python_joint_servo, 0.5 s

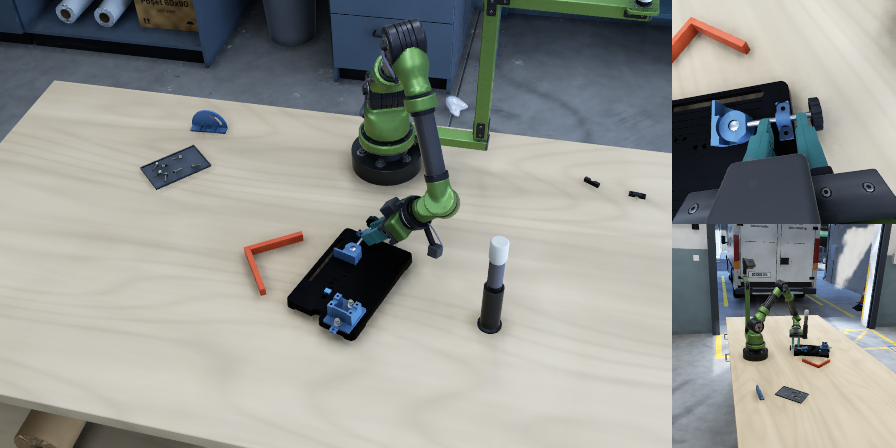R joints -21 34 9 117 -61 83 138, 287 33 48, -18 -68 -71, -96 27 -2, 28. Camera 1487 334 1287, -68 -22 -70, -26 97 -5
arm.servo_j([-0.373, 0.594, 0.156, 2.033, -1.064, 1.457, 2.417])
arm.gripper.move(0.028)

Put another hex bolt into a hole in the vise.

arm.servo_j([-0.379, 0.549, 0.160, 2.008, -1.056, 1.516, 2.345])
arm.gripper.move(0.023)
